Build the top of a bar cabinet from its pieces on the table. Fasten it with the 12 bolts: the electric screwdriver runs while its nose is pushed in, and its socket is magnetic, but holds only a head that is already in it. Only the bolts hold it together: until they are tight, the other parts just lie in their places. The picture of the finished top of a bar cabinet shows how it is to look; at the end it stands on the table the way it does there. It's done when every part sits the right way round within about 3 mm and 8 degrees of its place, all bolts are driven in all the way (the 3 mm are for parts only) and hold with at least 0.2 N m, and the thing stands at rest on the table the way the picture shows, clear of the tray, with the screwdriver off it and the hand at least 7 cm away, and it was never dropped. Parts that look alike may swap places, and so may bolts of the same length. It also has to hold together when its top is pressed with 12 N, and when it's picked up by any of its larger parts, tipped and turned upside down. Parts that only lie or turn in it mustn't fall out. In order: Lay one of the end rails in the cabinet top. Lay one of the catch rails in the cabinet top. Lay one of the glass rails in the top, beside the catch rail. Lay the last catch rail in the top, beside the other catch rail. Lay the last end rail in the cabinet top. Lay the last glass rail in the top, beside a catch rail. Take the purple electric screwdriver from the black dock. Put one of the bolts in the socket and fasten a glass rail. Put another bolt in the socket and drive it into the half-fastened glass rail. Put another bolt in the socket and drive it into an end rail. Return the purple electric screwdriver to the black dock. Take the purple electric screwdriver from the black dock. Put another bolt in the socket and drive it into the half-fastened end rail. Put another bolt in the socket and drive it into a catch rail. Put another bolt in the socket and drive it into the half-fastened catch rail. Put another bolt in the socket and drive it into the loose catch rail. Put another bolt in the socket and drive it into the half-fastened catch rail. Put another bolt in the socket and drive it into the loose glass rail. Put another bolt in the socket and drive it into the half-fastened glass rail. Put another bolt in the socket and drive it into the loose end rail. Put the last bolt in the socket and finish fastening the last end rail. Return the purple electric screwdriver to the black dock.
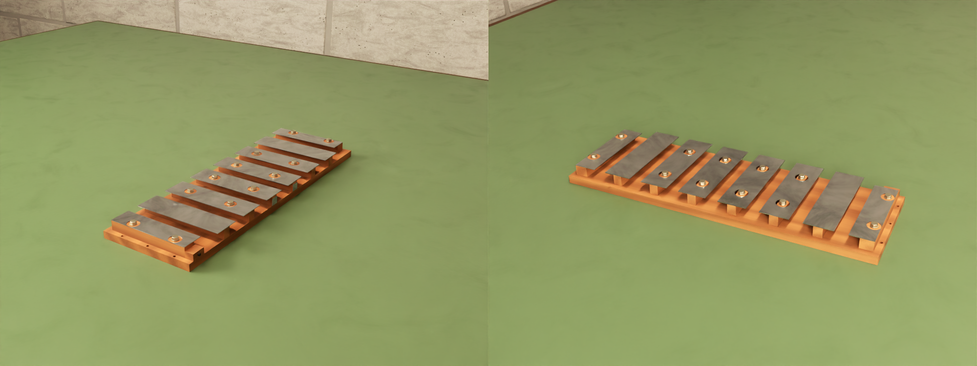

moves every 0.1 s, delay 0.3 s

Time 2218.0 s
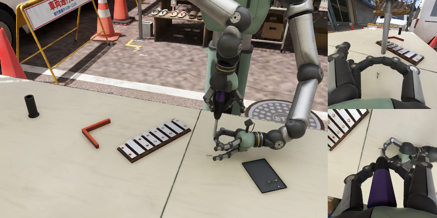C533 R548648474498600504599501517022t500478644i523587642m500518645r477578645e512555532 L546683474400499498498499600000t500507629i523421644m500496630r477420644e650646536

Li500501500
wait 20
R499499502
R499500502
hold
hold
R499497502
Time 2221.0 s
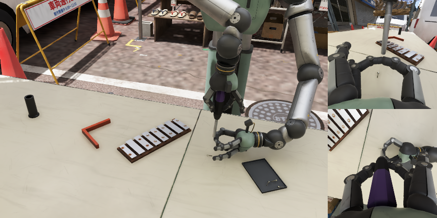C533 R547648474498600504599501517022t500478644i523587642m500518645r477578645e511555533 L546684473400499498498499600000t500507629i523422645m500496630r477422645e650646536

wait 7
R499497502
R499496502
R499495502
R500494502
R500493501
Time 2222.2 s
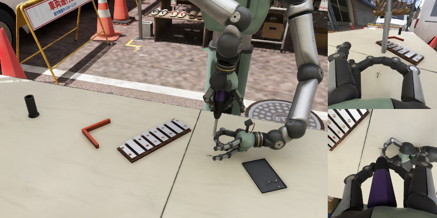C533 R547647474498600504599501517022t500478644i523587642m500518645r477578645e511554533 L546684473400499498498499600000t500507629i523422645m500496630r477422645e650646536

R500494501
R499496502
R499497502
hold
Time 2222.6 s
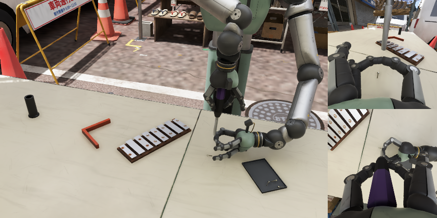C533 R548645474498600504599501517022t500478644i523587642m500518645r477578645e512553533 L546684474400499498498499600000t500507629i523422645m500496630r477422645e650646536

hold
hold
hold
hold
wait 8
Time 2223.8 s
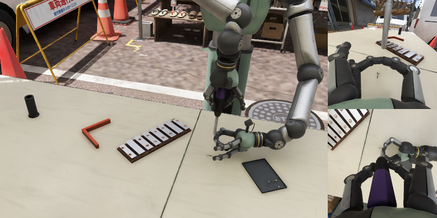C533 R547645474498600504599501517022t500478644i523587642m500518645r477578645e512553533 L546684474400499498498499600000t500507629i523422645m500496630r477422645e650646536

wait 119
R499498503 L500499502500500498500i500499500
R495498505500498499500e496496501 L499499502499500493500t500499499i500492496m500502499r500493497
R489498509500496499500 L499498501499500485500t500503500i500486492m500497500r500482490
R480499515499494499500 L500497500499500473500t500506500i500482488m500493500r500482489
R473501519499492499500 L500496500498501463500i500486491r500487491e515482482
R466501522499491499500 L499495499498502454500i500490493m500496501r500490493
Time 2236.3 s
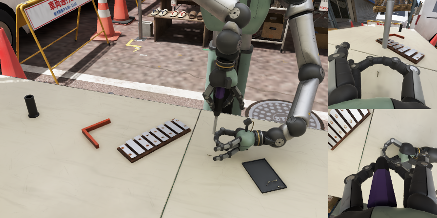C533 R545645475498600505598501520022t500478644i523587642m500518645r477578645e508551534 L546684473401511498498500600000t500508629i523416642m500495630r477415641e653646537

R463501524500490499500 L498498499498502448500i500494495
R461501526500488499500 L498500498497502446500i500496496r500496497
R462500527499488500500 L497501498497503447500i500497497
R466499526499490500500e468493520 L497501499498503456500e417441460
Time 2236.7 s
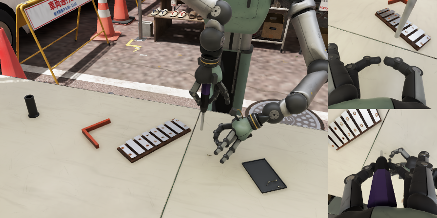C533 R532646484499600503594500533022t500478644i523587642m500518645r477578645e491549539 L547684473428569500501501600005t500512629i523401632m500489631r477399630e653635524

R470500523499491499500 L498503501499503467500i500499500e430438474
R471499522499490499500 L502505500500502475500e439447487
R467499525500489500500 L502504498499501484500e452466498
R466500526500490500500 L500503500499500491500
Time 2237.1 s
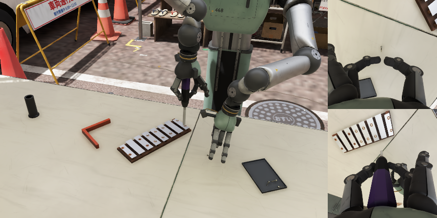C533 R516647494500600501588499548022t500478644i523587642m500518645r477578645e475546548 L547687472483599500506501600006t500512628i523397629m500489631r477398630e622611506

R469500523500491500500 L500501501
R475501519500492500500
R484500511499494500500
R491500506
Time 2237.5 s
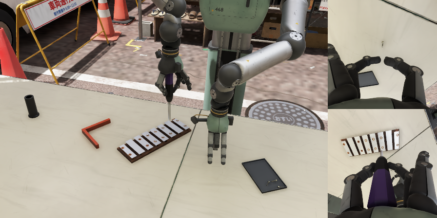C533 R503647503501600501580499560022t500478644i523587642m500518645r477578645e465545557 L547689471500600500506500600006t500513628i523397629m500489631r477398630e610602505

hold
R500498501
hold
hold
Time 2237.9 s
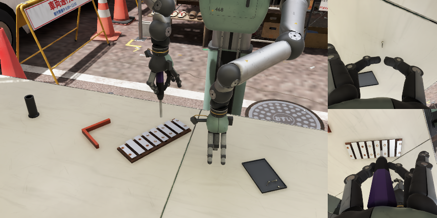C533 R496648507501600500576500565022t500478644i523587642m500517645r477578645e458545564 L547689471500600500507500600006t500513628i523398629m500489631r477398630e609602506

hold
R502498501500499500500
hold
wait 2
R501498501
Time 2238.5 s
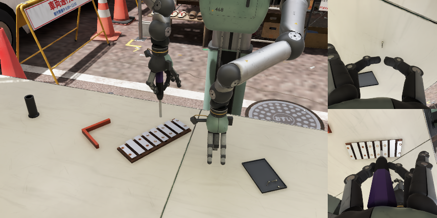C533 R496648507501600500575499566022t500478644i523587642m500517645r477578645e458545564 L547689471500600500507500600006t500513628i523398629m500489631r477398630e609602506

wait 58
L501500501
L500503501500500501500e497498500
L499508502500500502500
L498514501500499503500e497502501
L497520501501499503500
L497519501500499503500
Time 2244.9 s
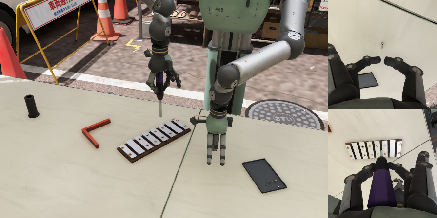C533 R496648507501600500575499566022t500478644i523587642m500517645r477578645e458545564 L546691471499600500507500600006t500513628i523398629m500489631r477398630e609603506

L499518502500499503500
L500512501
L501506501
L501504502
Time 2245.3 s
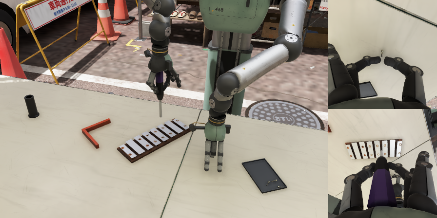C533 R496648507501600500575499566022t500478644i523587642m500517645r477578645e458545564 L544700472495600501505500600006t500513628i523398629m500489631r477398630e608606507

L501505501
L501503501
L501502501r500499499
hold
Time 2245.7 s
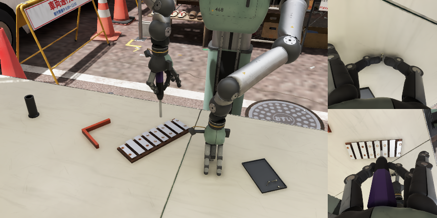C533 R496648507501600500575499566022t500478644i523587642m500517645r477578645e458545564 L544703471494600501505500600006t500513628i523398629m500490630r477398629e607607508

hold
L501501501t500497501m500503501
Lt500496501m500504501
Lm500504501
L502501502t500496500m500505500
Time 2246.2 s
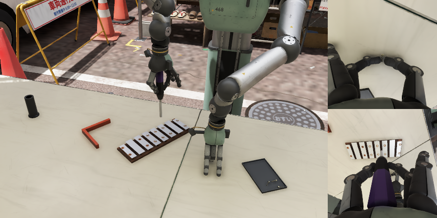C533 R496648507501600500575499566022t500478644i523587642m500517645r477578645e458545564 L544703471494600500505500600005t500513628i523398629m500490630r477398629e607607508

L502500502t500496500
Lt500501500m500501500
L502498502t500499499i500501501m500504498r500501501
L502496502t500499498i500504503m500505497r500504503
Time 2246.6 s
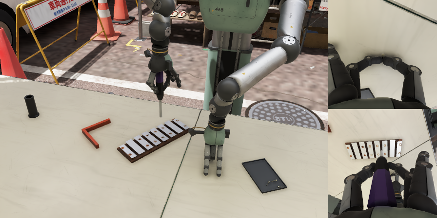C533 R496648507501600500575499566022t500478644i523587642m500517645r477578645e458545564 L544703471494600500505500600000t500509629i523398629m500494630r477398630e607607508

L501492501t500497498i500505505r500505505
L501487501i500506505m500505497r500506505
L502484501t500496498i500506505m500506497r500506505
L503486501i500506505m500507496r500506505
